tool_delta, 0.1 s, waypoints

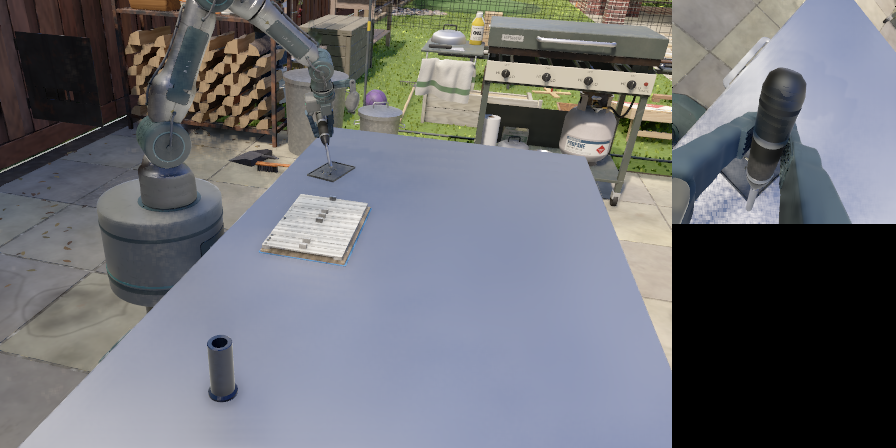R -5 555 1747, 12 92 37, 98 -17 11, 26. Base. Camera 668, 2 45 89, 100 -4 0

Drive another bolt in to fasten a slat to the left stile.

R461495449499517509474 B500501500
